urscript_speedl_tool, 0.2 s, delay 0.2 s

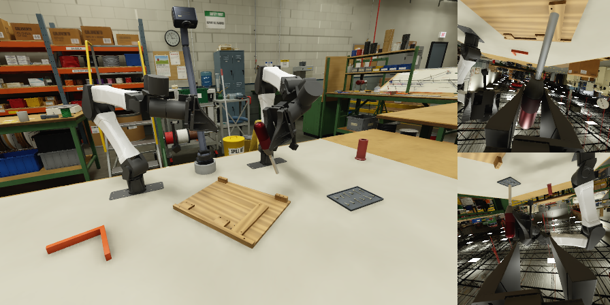R -59 144 671, 97 17 16, -16 0 99, 57. L 112 201 619, -77 40 -50, 54 -2 -84, 35. Camera 1161, -2 33 94, 100 5 0

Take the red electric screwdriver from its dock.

speedl(in_tool([0.000, 0.000, 0.000, 0.00, 0.00, 0.00]), a=5) # right
rq_move(60) # right
speedl(in_tool([-0.055, -0.179, 0.096, 0.65, 0.01, 0.21]), a=5) # left
rq_move(170) # left
